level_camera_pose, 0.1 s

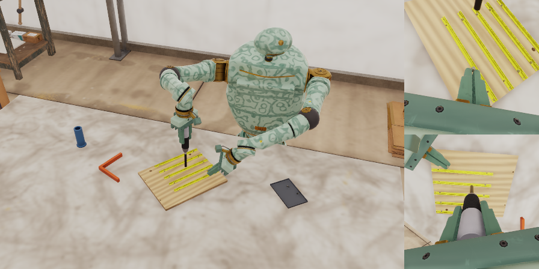R -68 995 1253, 0 100 0, -64 0 -77, 31. L 38 1181 1252, -68 73 10, 15 0 99, 2. Base. Camera 1240, 0 61 79, 100 0 0
R483749563500600500436500423031 L509795563432573510515500599002 B500500500

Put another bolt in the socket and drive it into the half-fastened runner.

R494742568501600500436501423021 L519788568429567520527499596000
